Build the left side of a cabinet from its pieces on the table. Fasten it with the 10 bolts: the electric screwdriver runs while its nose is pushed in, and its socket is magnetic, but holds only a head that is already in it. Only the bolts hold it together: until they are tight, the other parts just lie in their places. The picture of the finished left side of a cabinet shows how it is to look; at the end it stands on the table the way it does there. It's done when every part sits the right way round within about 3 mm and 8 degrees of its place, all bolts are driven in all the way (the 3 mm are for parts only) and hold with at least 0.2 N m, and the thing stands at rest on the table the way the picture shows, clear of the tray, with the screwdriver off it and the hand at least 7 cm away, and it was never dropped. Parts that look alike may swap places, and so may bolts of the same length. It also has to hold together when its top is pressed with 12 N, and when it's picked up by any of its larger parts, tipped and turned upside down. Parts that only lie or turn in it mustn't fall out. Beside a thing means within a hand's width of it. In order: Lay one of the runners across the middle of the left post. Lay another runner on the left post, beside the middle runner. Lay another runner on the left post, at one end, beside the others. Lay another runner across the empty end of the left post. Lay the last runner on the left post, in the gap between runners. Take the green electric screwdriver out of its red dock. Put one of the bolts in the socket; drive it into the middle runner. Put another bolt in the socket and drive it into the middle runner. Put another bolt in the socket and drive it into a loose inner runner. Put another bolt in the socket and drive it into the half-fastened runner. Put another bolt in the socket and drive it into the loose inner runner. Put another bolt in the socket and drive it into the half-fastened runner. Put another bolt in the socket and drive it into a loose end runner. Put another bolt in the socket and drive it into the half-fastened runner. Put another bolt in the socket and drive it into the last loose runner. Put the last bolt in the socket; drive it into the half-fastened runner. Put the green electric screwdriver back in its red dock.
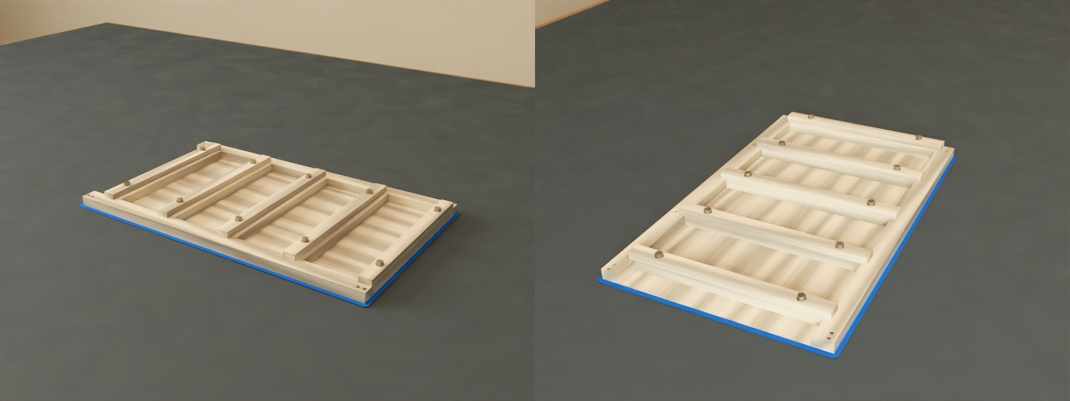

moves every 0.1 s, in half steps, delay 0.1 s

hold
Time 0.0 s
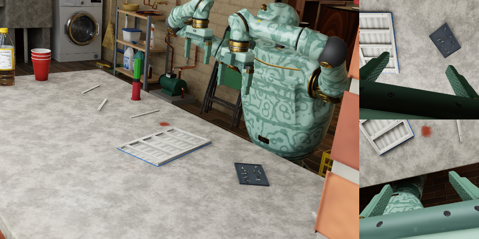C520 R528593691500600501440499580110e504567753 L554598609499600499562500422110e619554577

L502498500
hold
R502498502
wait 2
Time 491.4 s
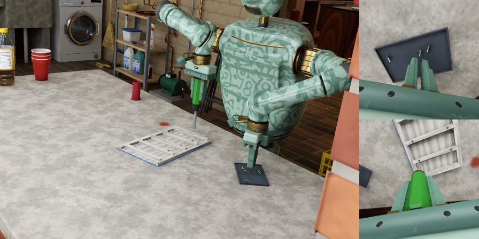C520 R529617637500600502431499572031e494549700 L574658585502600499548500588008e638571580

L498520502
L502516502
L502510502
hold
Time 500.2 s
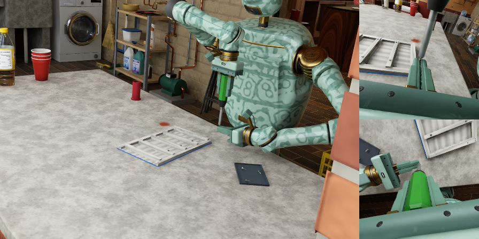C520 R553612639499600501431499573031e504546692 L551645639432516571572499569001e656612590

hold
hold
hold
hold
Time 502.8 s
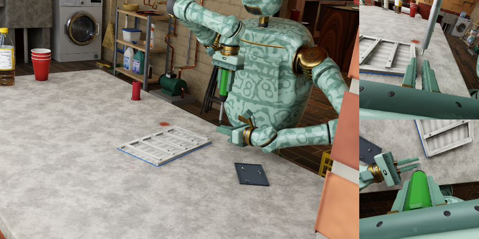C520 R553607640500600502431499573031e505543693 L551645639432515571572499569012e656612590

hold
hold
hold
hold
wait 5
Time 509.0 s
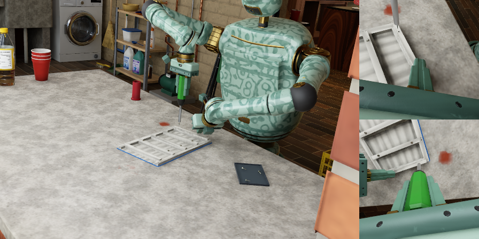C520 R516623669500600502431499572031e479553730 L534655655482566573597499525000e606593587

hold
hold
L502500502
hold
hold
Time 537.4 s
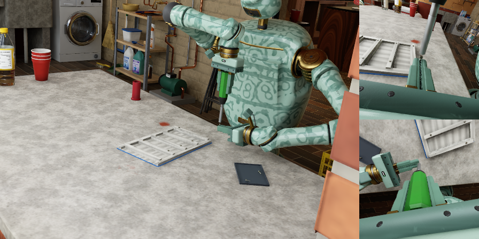C520 R552609639500600501431499572031e502550692 L551644639432516571572500569002e657613589

R502506500
R502506502
R500506502
R500506502
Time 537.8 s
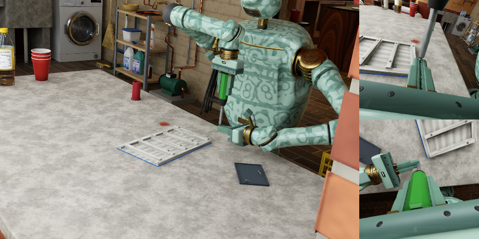C520 R553611639500600501431499572031e502551691 L551644639432516572572500569002e657613589

R500506502
R500506502
hold
hold
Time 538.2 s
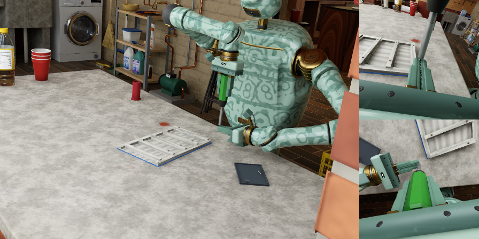C520 R553612639500600501431499572031e501552691 L551645639432517571572500569002e657613589

R502504502
hold
hold
R500504502
hold
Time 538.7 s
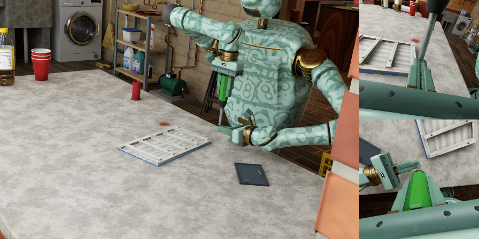C520 R553612639500600501431499572031e501552691 L551645639432516571572500569001e656613589

hold
hold
hold
Re506492500
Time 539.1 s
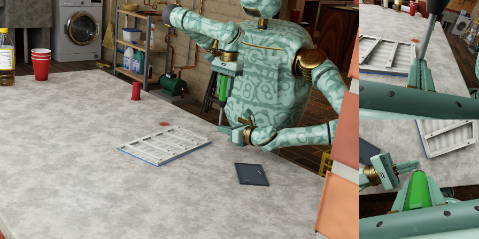C520 R553612639500600501431499572031e501552691 L551645639432516571572500569001e656612589

Le500498496
R502500502
R502492500
R502488500
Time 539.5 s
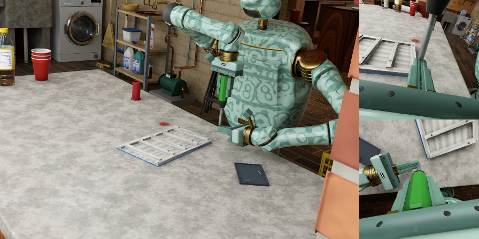C520 R553612639500600501431499572031e502550691 L551645639432516571572499569001e656612588

hold
hold
hold
hold
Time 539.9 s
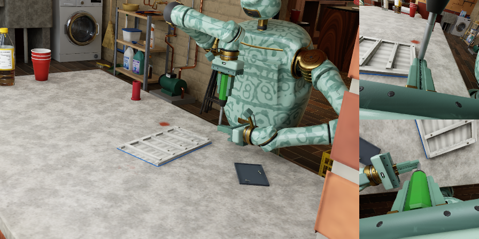C520 R553611639500600502431499572031e502550691 L551644639432515572572500569002e656612588

hold
L500502502500498500515
L500502502500498500510
hold
R500496502
hold
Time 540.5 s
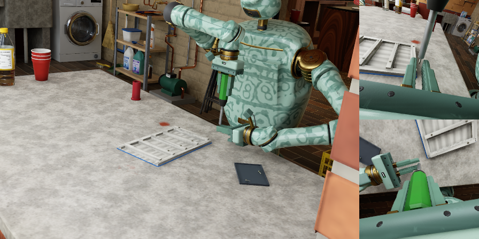C520 R553611639500600501431499572031e502550691 L551644639431515571572500570012e657613589

hold
hold
R500490502
R500482502
R502480502
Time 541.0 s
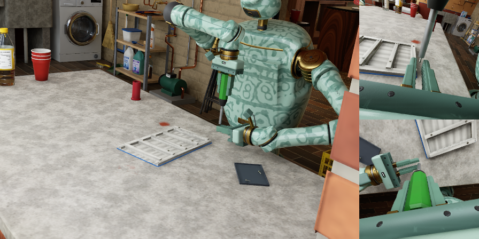C520 R553610639500600501431499572031e502549692 L551644639431515571572500570012e657613589

R502480502
R502486502
hold
hold
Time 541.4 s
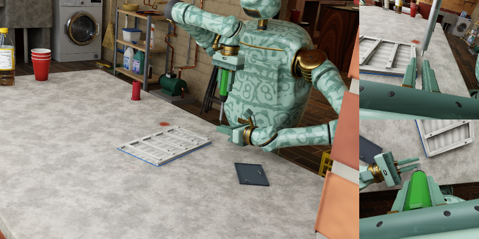C520 R553607639500600501431499572031e503547692 L551644639431515571572500570012e657613589

hold
hold
hold
hold
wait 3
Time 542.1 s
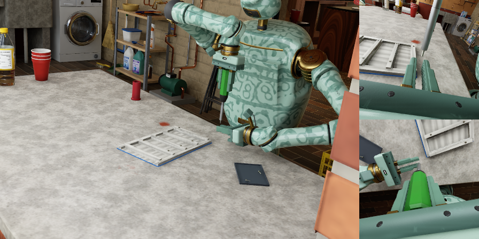C520 R553607639500600501431499572031e503547692 L551644639431515571572500570012e657613589

hold
hold
hold
hold
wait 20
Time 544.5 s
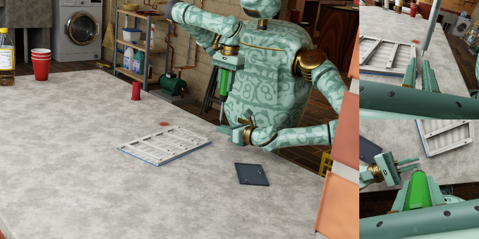C520 R553607639500600501431499572031e503547692 L551644639431515571572500570012e657613589

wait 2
R498496502 L504500498
R492494506 L511500489
R485498515 L509502484496502496503
R469514528 L479508489485504487500
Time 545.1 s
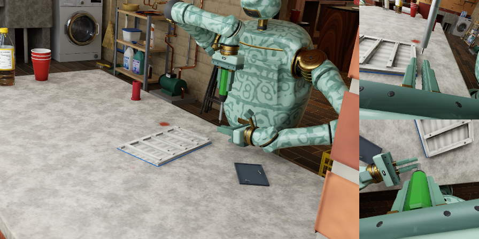C520 R552606640500600501431499572031e501547694 L552645637431516571572499570012e658611588

R454528536 L448514501477504479493
R450538541 L427516514471504475500
R458542538 L419514520469506474500e368428467
R475542525 L419512520469506474500
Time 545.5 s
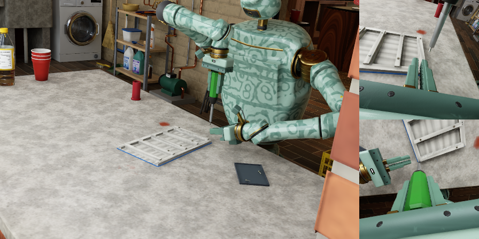C520 R542614648500600501431499572031e492552702 L539648639438539569574500567006e636601581

R487540513 L423514516471506473495
R496530506 L436518511475504477500
R500518504 L454522508479502483500
R502508502 L476520505487502491500
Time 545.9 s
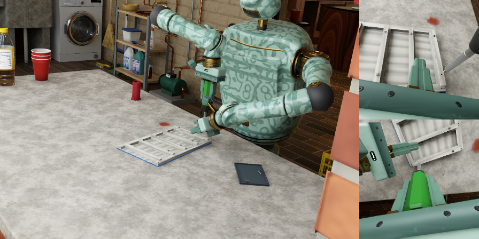C520 R539622650500600502431499572031e489556702 L524652642451562561577499564000e610587583

R502500500 L492518502
hold
hold
hold
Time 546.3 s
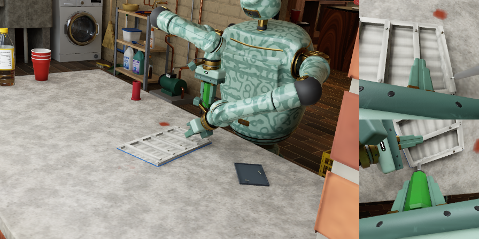C520 R539623650500600502431499572031e489556702 L521655642453565559578499563000e608587584

hold
hold
hold
hold
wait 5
